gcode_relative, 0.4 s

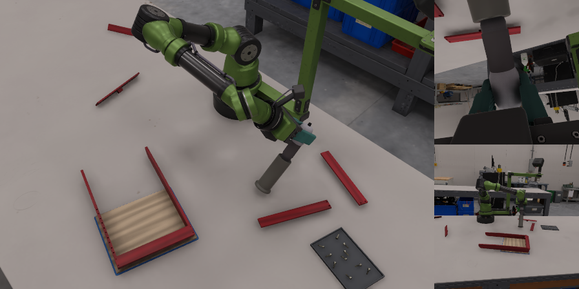R 98 323 168, -70 29 -65, -33 -94 -6, 35. Camera 744 731 910, -45 -51 -73, -75 67 0

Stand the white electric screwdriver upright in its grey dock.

G91 G1 X25.4 Y-5.5 Z10.6 A1.2 B7.1 C0.1 S0.0
